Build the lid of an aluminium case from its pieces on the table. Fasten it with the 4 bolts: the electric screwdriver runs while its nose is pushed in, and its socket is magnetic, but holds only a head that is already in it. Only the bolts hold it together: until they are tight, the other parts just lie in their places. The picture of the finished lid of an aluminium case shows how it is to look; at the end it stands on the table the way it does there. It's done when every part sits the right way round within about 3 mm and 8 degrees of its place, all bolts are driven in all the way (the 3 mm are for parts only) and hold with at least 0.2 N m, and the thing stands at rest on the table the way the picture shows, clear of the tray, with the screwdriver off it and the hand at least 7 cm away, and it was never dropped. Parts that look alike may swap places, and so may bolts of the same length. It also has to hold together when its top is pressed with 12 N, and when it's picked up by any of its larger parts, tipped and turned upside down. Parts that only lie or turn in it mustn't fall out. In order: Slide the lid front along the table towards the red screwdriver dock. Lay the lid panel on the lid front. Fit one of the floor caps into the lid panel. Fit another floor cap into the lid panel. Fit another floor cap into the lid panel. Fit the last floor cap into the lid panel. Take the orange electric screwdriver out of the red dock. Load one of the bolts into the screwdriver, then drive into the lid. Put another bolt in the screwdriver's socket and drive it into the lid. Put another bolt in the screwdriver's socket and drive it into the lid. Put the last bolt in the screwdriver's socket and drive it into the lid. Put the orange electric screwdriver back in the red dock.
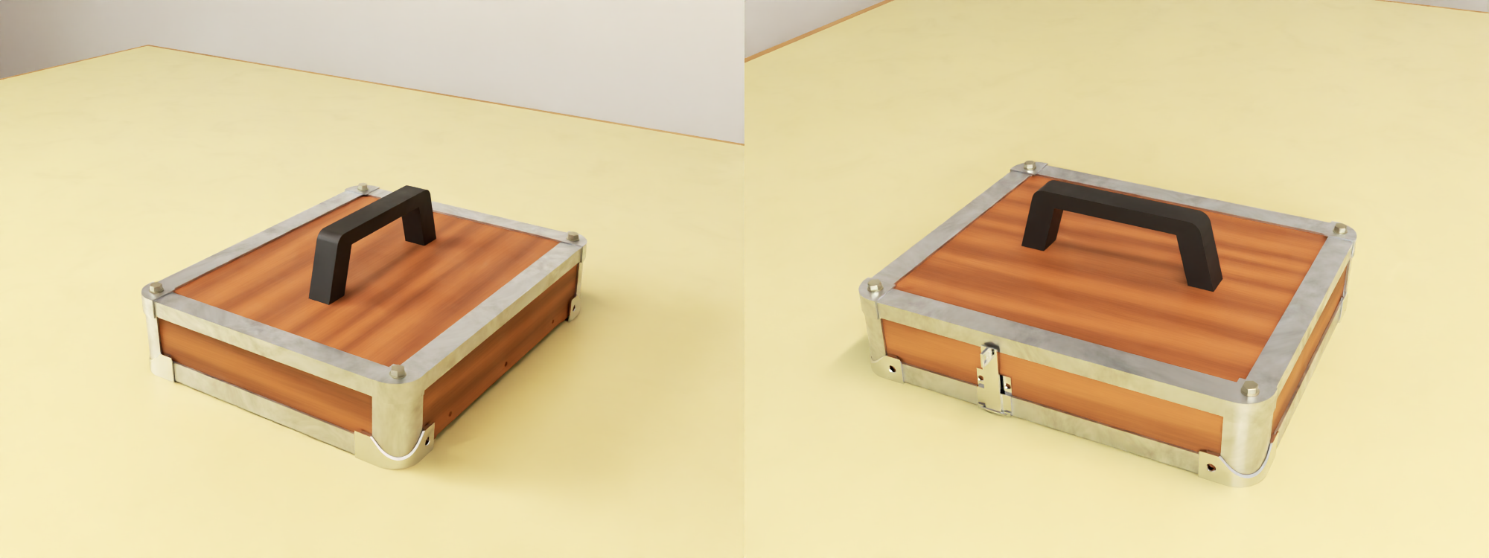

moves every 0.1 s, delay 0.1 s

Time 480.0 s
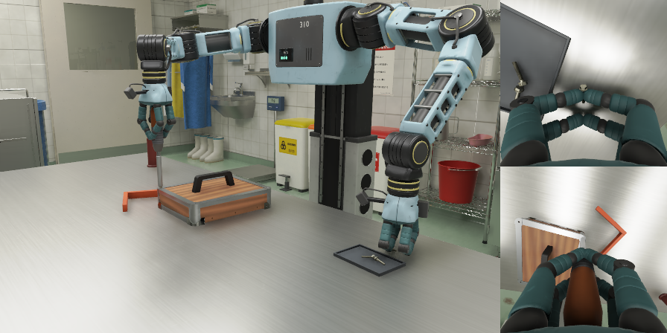C512 R437537540500600503421498561000t520497629i519506630m481505630r481495629e447479616 L572590459500600500553500585000t519506608i519493608m481493608r481506608e613479493

hold
hold
L501499501
hold
L501498501
hold
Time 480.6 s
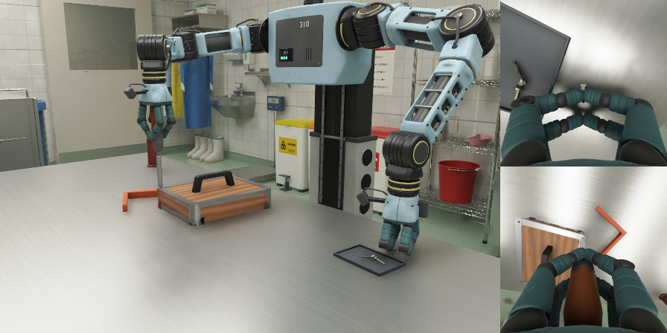C512 R437537540500600503421498561000t520497629i519506630m481505630r481495629e447479616 L572590459500600500553500585000t519506608i519494608m481493608r481506608e614479493

Li500503499
L500499502
hold
Lt500498498i500504498m500504497r500496497
L499498501t500497498m500505497r500495497
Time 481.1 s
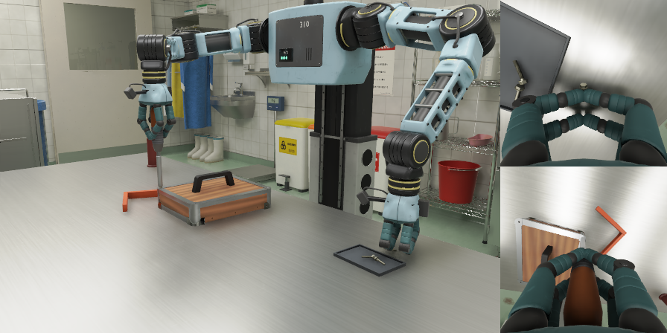C512 R437537540500600503421498561000t520497629i519506630m481505630r481495629e447479616 L573590459500600500553500585000t519505608i519494608m481493608r481506608e614478493

Li500505497
Lm500506496r500494496
L500499501t500496497i500506496
Li500507496m500507495r500493495
Lt500495497i500507495
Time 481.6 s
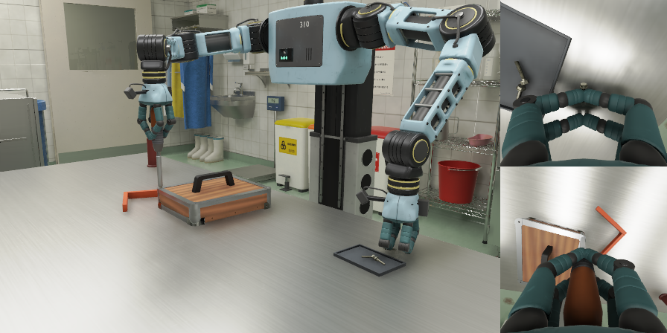C512 R437537540500600503421498561000t520497629i519506630m481505630r481495629e447479616 L572590459500600500553500585000t519505608i519495608m481494608r481505608e614478493

Lt500495496i500508494m500508494r500492494
Lt500494496
Lm500509493r500491493
L500498501i500509494
L500496501
L500493501i500509493
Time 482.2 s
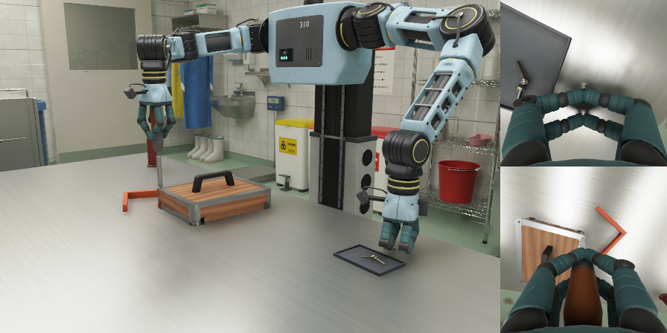C512 R437537540500600503421498561000t520497629i519506630m481505630r481495629e447479616 L572589459500600500553500585000t519505609i519495609m481494608r481505608e614478493

L501490502t500494495
L501487502
L502485502
L501488502
L501493501
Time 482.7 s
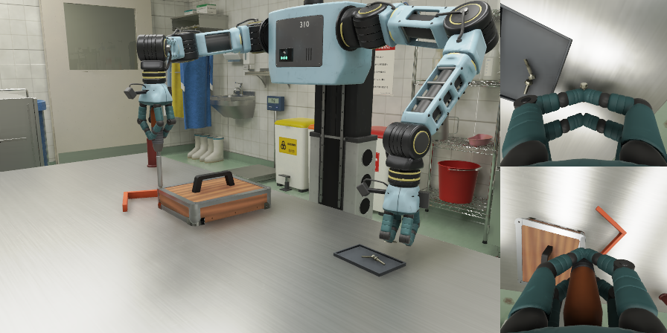C512 R437537540500600503421498561000t520497629i519506630m481505630r481495629e447479616 L573585460500600500553500585000t519505609i519495609m481494608r481505608e616477494

hold
hold
hold
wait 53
R501494501 L496498506500500501500
R502489501 L489496513501500503500
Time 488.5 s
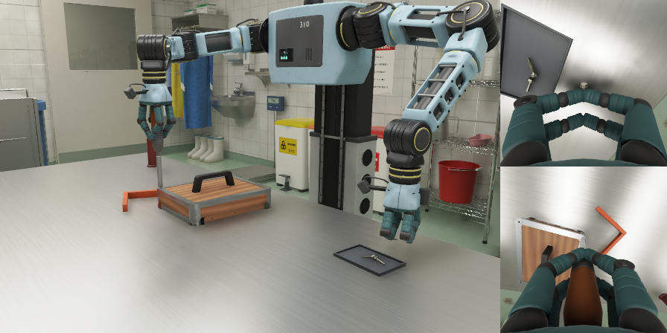C512 R437537540500600503421498561000t520497629i519506630m481505630r481495629e447478616 L572584460500600500553500585000t519505609i519495609m481494608r481505608e617476495

R505485498499501499500 L481493524503500506500
R508486495497502497500 L474491535505500508500
R515489488495504492500 L468490542506500510500
R522492480493507487500 L464490546507500511500
R530495471491509482500 L461489546507500511500
